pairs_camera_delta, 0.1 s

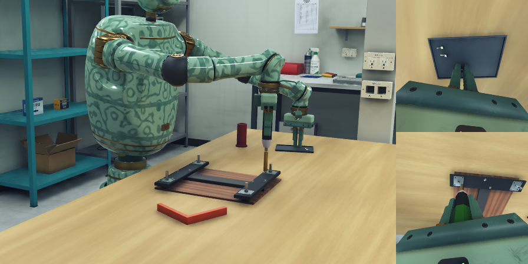R 216 -4 1745, -2 98 19, -11 19 -98, 30. L 398 49 2235, -2 98 19, -90 -10 42, 8. Base. Camera 502, 2 -98 -20

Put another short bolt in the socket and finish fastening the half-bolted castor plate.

R: position x=+0 y=-1 z=+0 grip=-29 | L: position x=-2 y=+1 z=-2 rotation rx=-0.2 ry=+8.5 rz=+1.7 grip=-2
